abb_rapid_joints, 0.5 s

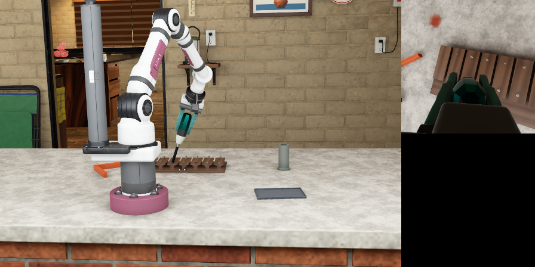R joints 23 30 105 33 48 -75, 452 -68 148, 36 36 -86, 16 -93 -32, 33. Camera -1460 -347 487, 98 11 -18, 11 -99 -2
MoveAbsJ [23.2,30.0,105.4,33.3,47.8,-75.5], vmax, fine, tool0;
g_MoveTo 33.5;

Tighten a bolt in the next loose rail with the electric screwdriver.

MoveAbsJ [26.7,31.4,102.5,32.5,54.5,-78.9], vmax, fine, tool0;
g_MoveTo 0.0;
